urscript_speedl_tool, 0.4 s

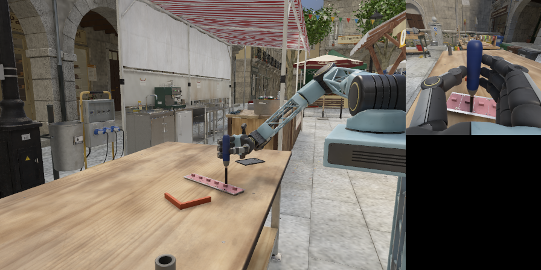R 105 253 1136, -60 -1 -80, -80 1 60, 25, tips 0 -25 175, 30 24 178, 0 24 178, -30 24 178. Base. Camera 1177, 0 16 99, 100 0 0

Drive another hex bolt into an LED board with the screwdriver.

speedl(in_tool([0.000, 0.000, 0.000, 0.00, 0.00, 0.00]), a=5)
rq_move(238)
set_thumb([0.000, 0.000, 0.000])
set_index([0.000, 0.000, 0.000])
set_middle([0.000, 0.000, 0.000])
set_ring([0.000, 0.000, 0.000])
set_base([0.000, 0.000, 0.000])
